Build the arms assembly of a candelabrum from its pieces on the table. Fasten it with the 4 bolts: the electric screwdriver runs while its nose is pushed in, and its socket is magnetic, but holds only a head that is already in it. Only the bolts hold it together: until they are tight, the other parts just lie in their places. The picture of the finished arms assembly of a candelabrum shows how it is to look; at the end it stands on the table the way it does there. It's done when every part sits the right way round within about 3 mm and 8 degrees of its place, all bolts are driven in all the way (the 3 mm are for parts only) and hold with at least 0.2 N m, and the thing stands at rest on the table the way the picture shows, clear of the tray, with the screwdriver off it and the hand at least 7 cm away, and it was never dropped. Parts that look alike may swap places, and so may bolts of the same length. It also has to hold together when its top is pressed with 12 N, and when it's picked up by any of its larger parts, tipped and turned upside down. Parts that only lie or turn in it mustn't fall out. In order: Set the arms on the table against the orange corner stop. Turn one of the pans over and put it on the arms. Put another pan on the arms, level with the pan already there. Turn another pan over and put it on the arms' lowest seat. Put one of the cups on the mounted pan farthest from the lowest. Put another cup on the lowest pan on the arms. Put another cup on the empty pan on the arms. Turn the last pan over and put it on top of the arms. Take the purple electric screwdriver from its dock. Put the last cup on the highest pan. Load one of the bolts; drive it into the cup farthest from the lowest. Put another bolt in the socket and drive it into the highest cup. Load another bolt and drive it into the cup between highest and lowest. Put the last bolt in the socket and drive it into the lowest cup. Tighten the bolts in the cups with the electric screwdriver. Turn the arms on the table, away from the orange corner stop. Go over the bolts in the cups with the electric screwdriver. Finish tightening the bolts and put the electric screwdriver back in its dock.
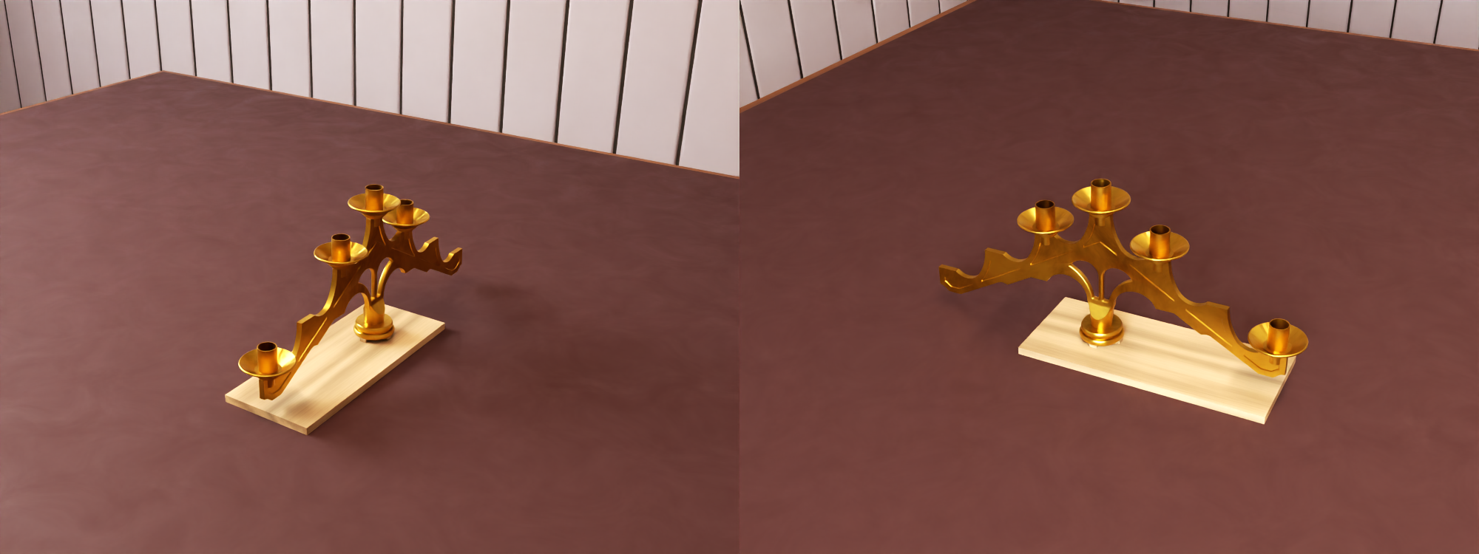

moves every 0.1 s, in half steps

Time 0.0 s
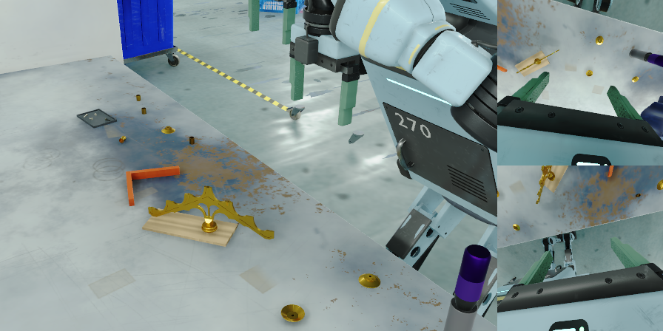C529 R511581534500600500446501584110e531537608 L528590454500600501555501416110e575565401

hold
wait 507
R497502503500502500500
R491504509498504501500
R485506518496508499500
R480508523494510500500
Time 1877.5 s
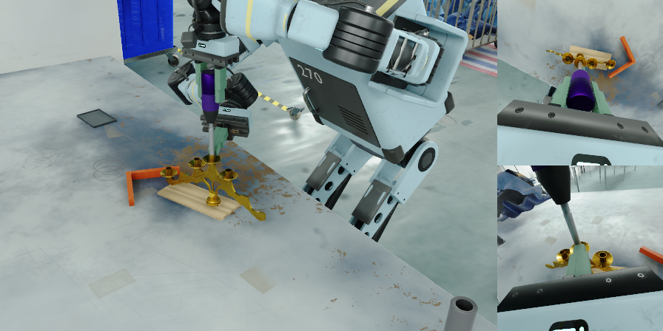C529 R480641516473531409404500528000e456643630 L479609513500600499420500560036e544566472

hold
hold
hold
hold
Re529534505
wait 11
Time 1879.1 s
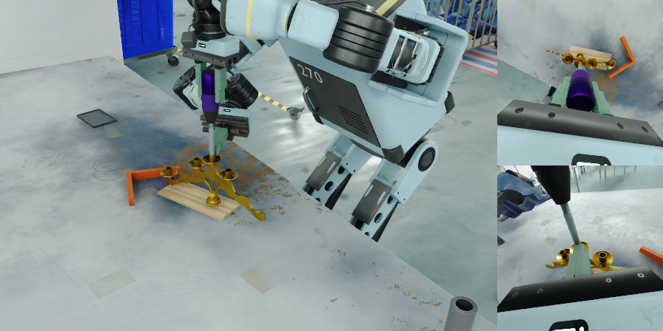C529 R480641516473531409404500528000e459648630 L479609513500600499420500560036e544566472

hold
hold
hold
hold
hold
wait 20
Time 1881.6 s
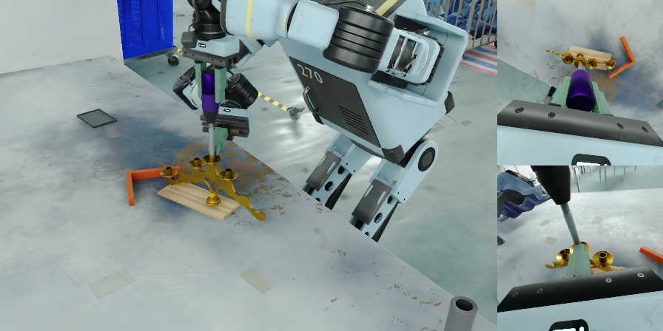C529 R480641516473531409404500528000e459648630 L479609513500600499420500560036e544566472

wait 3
L499500498
L499506498
L499514498
L497512499
L497500499
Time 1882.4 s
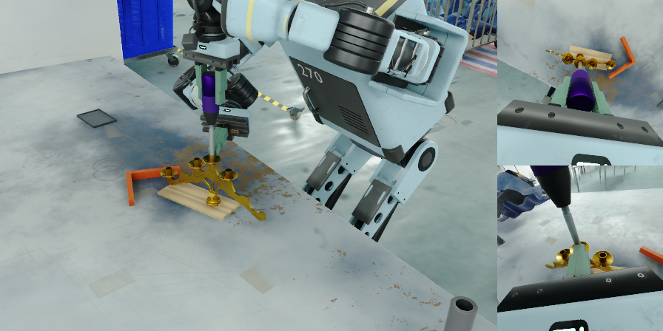C529 R480641516473531409404500528000e459648630 L480610513499600499419500559036e544566472

L497494499
hold
hold
hold
hold
Le485550492
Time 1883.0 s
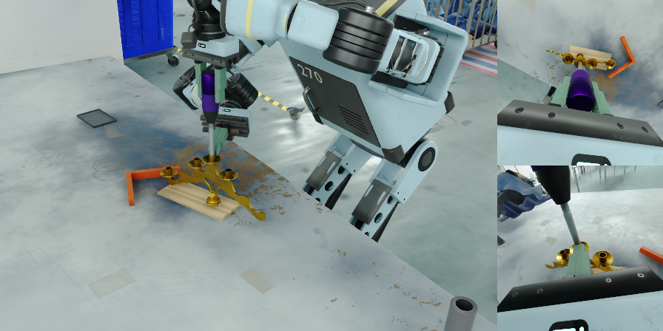C529 R480641516473531409404500528000e459648630 L479609513500600499420500560036e544566472

hold
hold
hold
hold
hold
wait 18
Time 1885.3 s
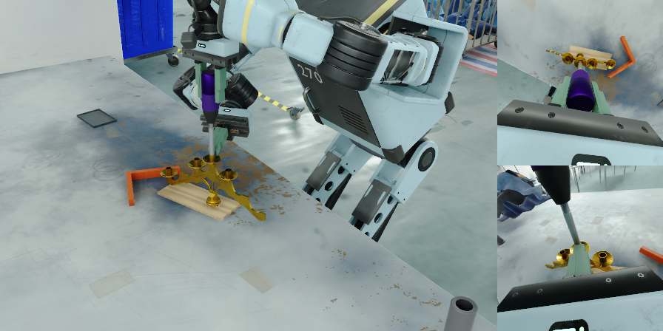C529 R480641516473531409404500528000e459648630 L479609513500600499420500560036e542572471

hold
hold
hold
hold
hold
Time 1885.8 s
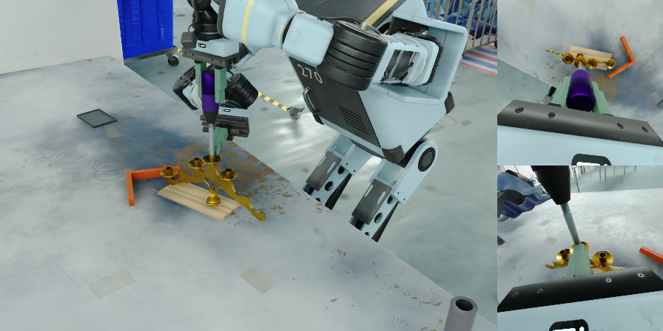C529 R480641516473531409404500528000e459648630 L479609513500600499420500560036e542572471

hold
hold
hold
hold
hold
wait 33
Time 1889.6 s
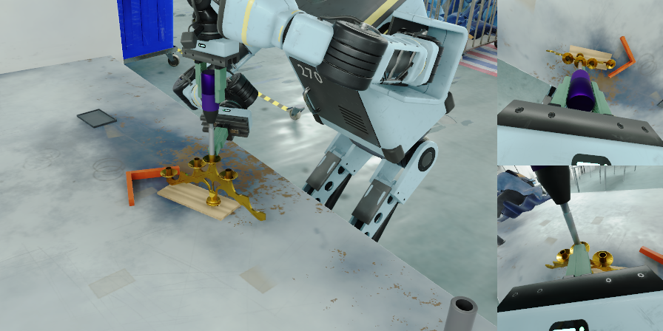C529 R480641516473531409404500528000e459648630 L479609513500600499420500560036e542572471

hold
hold
hold
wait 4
Le506484500
Le514462504
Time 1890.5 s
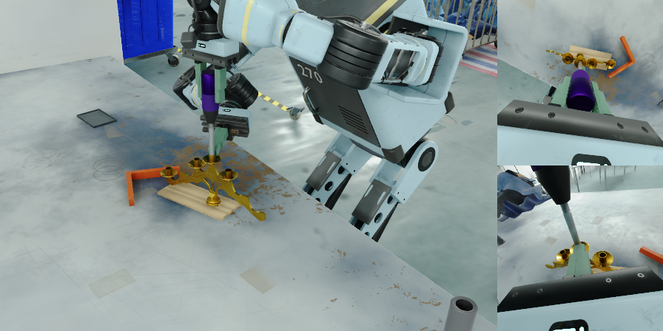C529 R480641516473531409404500528000e460647631 L479609513500600499420500560036e542571471

Le517450507
Le518448511
Le517448513
Le516450518
Le515448520
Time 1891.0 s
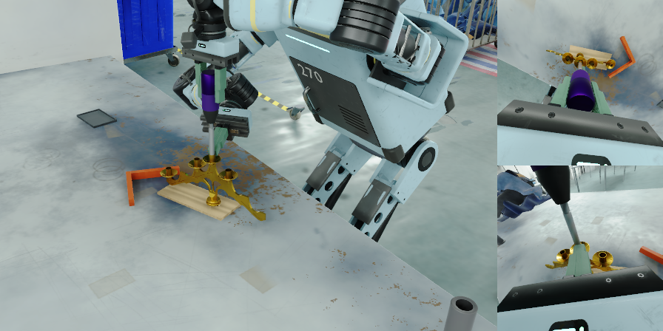C529 R480641516473531409404500528000e459648630 L479609513500600500420500560036e547557475

Le514450523
Le512454523
hold
Le504488507
hold
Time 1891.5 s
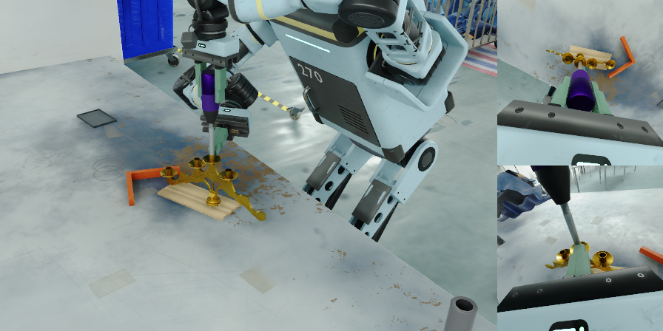C529 R480641516473531409404500528000e460647631 L479609513500600499420500560036e549548479

hold
hold
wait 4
L499502496
L497502492
L497508492
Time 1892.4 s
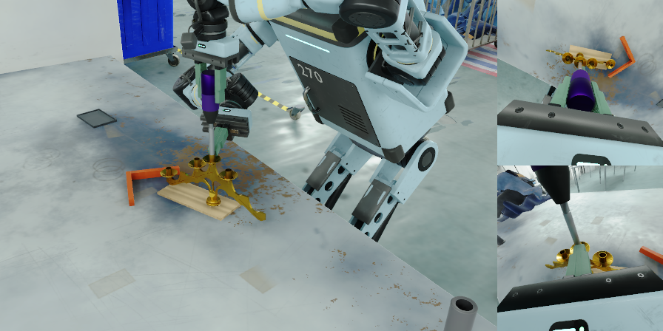C529 R480641515473531409404500528000e459648630 L479609513500600501420499560036e549548479

L498516494
L499512496
L496500495
L496496495
hold
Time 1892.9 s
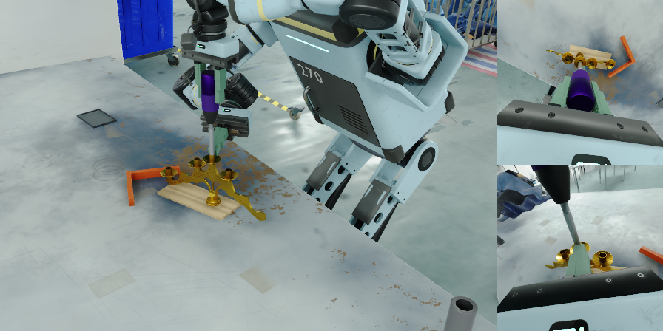C529 R480641515473531409404500528000e460648630 L479609512500600501420499560036e549549478

L499502496
hold
Le482560470
hold
hold
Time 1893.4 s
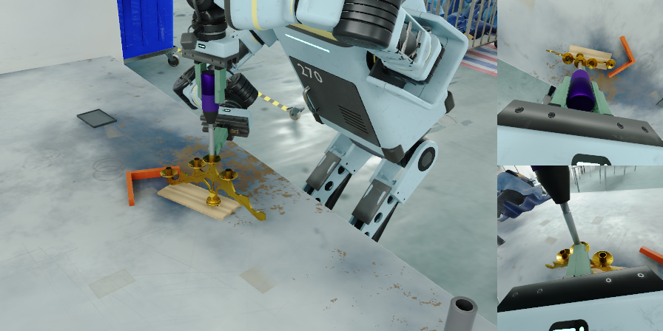C529 R480641515474531409404500528000e460647631 L479609512500600501420499560036e547556474

hold
hold
hold
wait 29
L499502498
L504502501
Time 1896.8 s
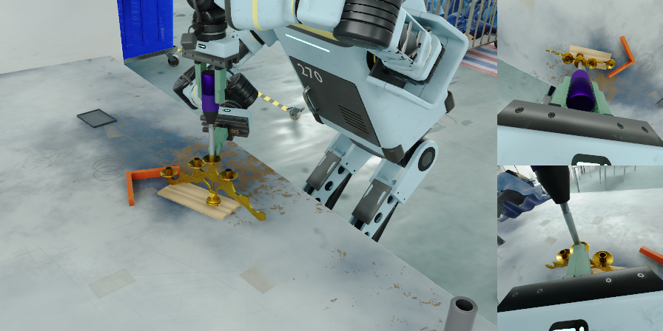C529 R480641516473531409404500528000e460647631 L479609513499600501420499560036e547557474

L508504504
L505512503
L503516501
L502506499
L502496499
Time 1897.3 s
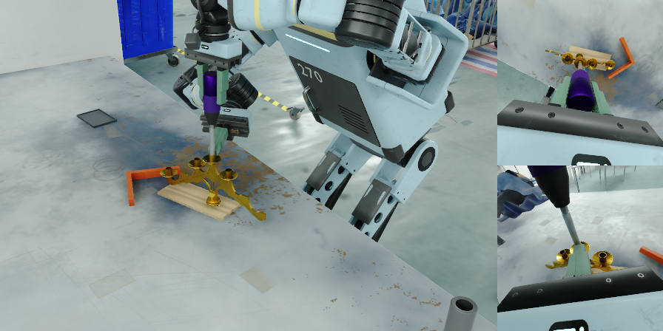C529 R480641516474531409404500528000e460647631 L480609513498600499419499559036e548556474

hold
L502502499
hold
hold
Le480558484
hold
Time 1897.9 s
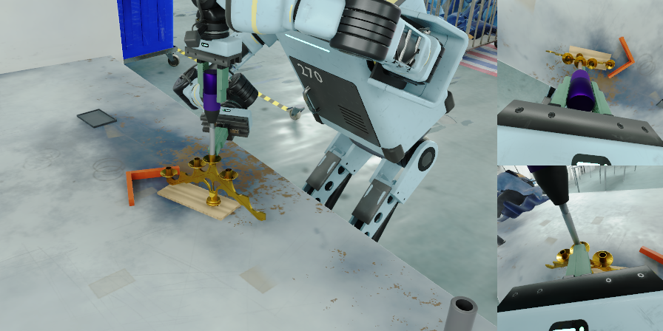C529 R480641516474531409404500528000e460647631 L480609513498600498420499560036e547561472

hold
hold
hold
hold
hold
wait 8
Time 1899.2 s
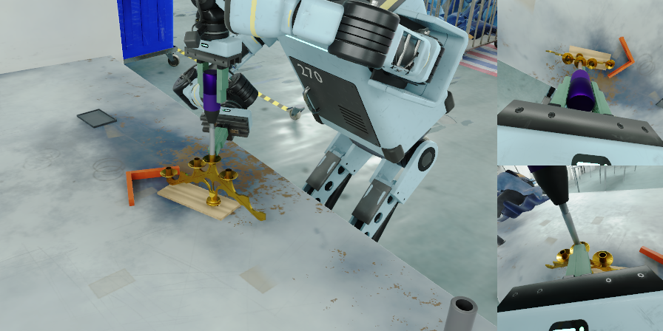C529 R480641516474531409404500528000e460647631 L480609513498600499420499560036e546564472

hold
hold
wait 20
L500502500
L495502504
L491506505
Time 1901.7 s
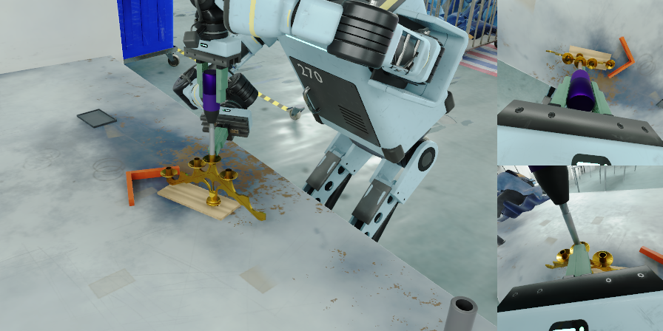C529 R480641516474531409404500528000e460647631 L480609513499600499420500560036e545563472

L493514504
hold
L497502503
L496496501
L496498501
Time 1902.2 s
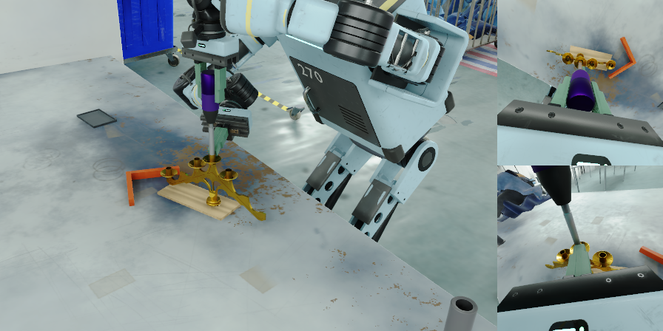C529 R480641516473531409404500528000e460647631 L479609514500600498420501560036e544563473

hold
hold
hold
Le486550490
hold
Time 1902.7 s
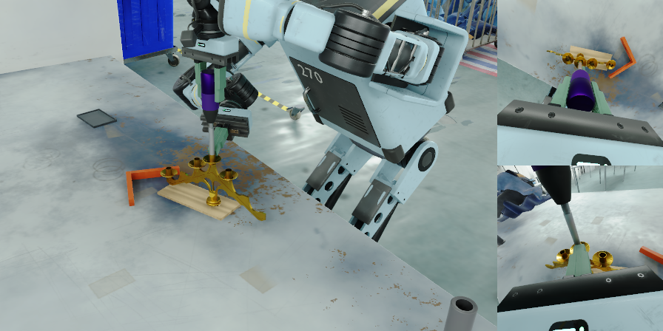C529 R480641516473531409404500528000e459648630 L479609514500600498420502560036e543567472

hold
hold
hold
hold
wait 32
L500502500
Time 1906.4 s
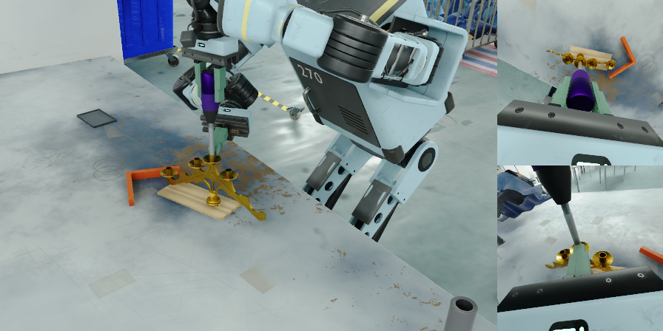C529 R480641516473531409404500528000e459648630 L479609514500600498420501560036e542569472

L501500497
L501500496
hold
hold
hold
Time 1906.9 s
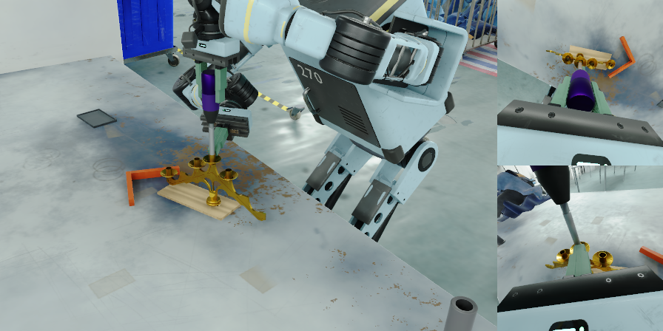C529 R480641516474531409404500528000e459648630 L480609513499600499420500560036e543570471

Le493516498
hold
hold
hold
hold
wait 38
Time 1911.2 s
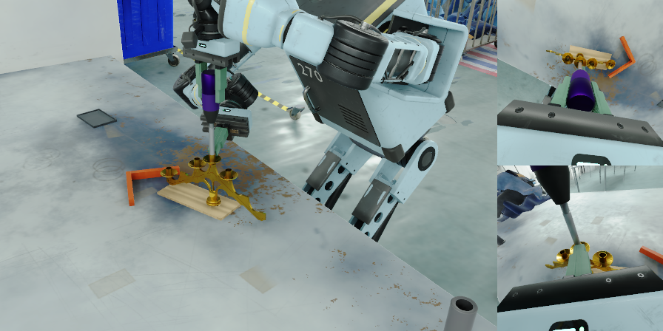C529 R480641516474531409404500528000e460647631 L480609513499600499420500560036e542572471

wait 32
R501520502
R501516502
R501508502
R501500502
R501490504
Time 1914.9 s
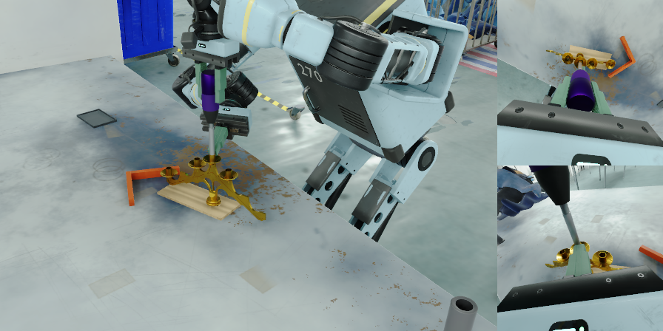C529 R480641516474534410404500528000e459646630 L479609513500600500420500560036e542572471

R503480508
R505474509
R505476509
R503482508
R502490506
